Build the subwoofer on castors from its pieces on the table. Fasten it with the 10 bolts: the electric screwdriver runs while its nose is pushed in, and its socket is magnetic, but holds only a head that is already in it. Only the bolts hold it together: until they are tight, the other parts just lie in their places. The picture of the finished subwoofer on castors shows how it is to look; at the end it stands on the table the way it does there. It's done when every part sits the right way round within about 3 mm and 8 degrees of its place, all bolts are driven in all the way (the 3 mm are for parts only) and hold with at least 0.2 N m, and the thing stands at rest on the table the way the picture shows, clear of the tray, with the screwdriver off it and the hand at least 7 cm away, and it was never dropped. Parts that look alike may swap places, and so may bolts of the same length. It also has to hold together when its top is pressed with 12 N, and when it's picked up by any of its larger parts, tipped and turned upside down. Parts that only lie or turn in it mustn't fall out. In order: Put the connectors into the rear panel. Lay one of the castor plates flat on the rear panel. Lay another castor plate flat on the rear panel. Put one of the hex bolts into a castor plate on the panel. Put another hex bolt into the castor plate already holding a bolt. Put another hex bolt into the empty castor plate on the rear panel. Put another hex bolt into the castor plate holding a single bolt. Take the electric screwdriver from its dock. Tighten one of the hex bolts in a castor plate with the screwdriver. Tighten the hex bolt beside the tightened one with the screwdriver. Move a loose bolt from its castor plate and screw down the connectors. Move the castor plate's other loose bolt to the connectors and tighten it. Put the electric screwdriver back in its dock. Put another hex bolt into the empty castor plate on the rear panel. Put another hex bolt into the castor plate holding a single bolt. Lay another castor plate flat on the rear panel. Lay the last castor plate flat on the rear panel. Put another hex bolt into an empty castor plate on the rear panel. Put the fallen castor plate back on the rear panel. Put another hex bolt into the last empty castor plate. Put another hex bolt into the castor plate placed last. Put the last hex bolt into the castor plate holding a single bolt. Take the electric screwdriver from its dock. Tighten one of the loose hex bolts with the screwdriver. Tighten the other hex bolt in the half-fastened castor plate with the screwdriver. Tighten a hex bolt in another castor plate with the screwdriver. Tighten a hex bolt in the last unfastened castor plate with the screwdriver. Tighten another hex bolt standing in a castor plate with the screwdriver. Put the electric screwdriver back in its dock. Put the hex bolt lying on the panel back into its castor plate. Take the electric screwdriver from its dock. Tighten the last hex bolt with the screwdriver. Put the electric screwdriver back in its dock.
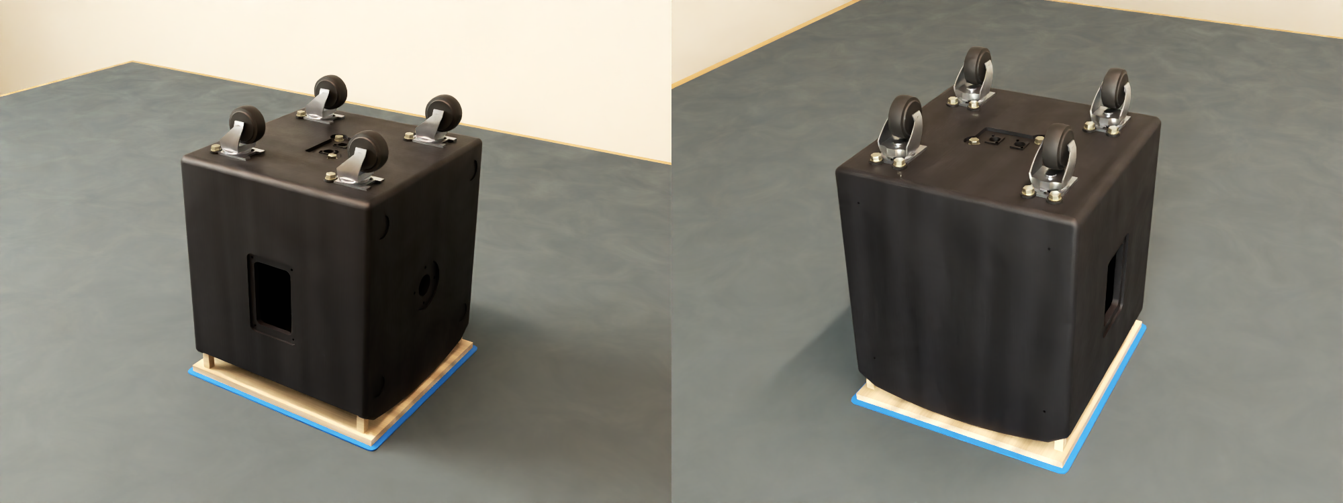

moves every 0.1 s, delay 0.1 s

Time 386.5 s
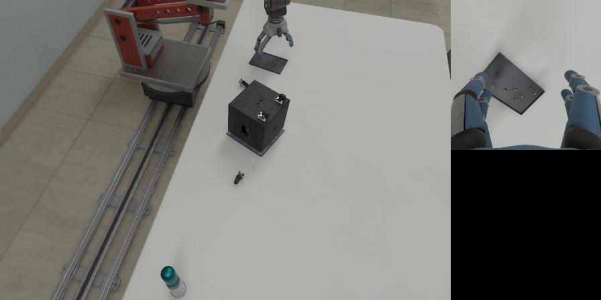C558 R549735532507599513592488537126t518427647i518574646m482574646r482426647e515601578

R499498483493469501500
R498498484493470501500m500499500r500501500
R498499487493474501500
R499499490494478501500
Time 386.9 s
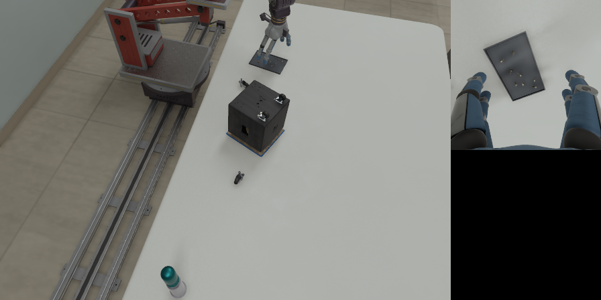C558 R549735525501600505567495574126t518426647i518574647m482574647r482426647e517602577

R499499493496484501500
R500500495497490500500
R500501497498495500500
hold
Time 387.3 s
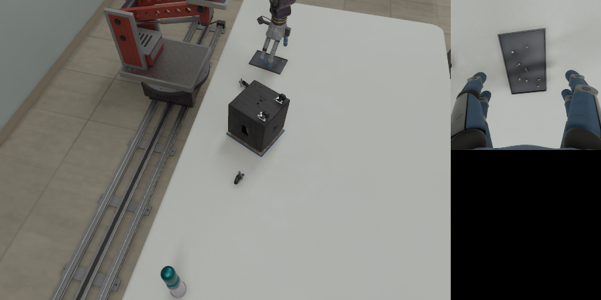C558 R549735522500600500551500586126t518426647i518574647m482574646r482426647e517602578

R500500500
hold
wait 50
R500500500501501500500t500503500i500497500m500497500r500502500
R500501501501505500500t500506500i500494500m500494500r500506500
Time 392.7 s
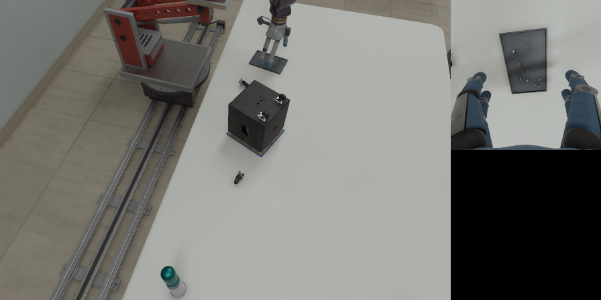C558 R549735522500600499550501586126t518426647i518574647m482573646r482426647e517602578

R500502502501510499500t500509500i500491500m500491500r500509500
R501502503502517499500t500510500i500490500m500490500r500510500
R501502504503524499500t500509500i500489500m500489500r500510500
R502503505503529498500t500507500i500489500m500489500r500510500
